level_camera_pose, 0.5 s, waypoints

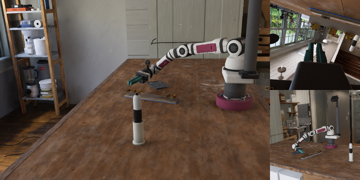R -43 439 1490, -61 9 -79, 79 16 -59, 6. Camera 516, -1 31 95, 100 4 0
R489610623439509421579516441006

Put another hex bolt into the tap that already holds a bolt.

R489612623439509422579516440005
